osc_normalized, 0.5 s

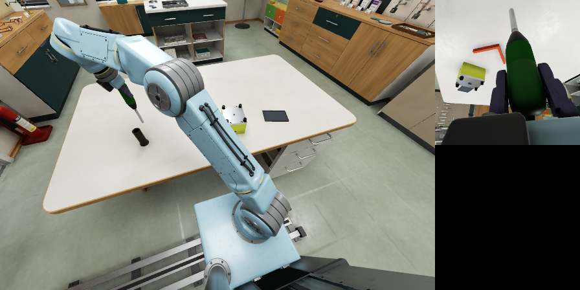R 572 345 1067, 16 -21 -96, 79 62 0, 36. Base. Camera 9 163 1408, 55 -17 -81, -30 -95 0

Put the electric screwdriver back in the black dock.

[-0.009, 0.270, -0.156, 0.007, 0.004, 0.095, 1.00, 0.000, 0.000, 0.000]
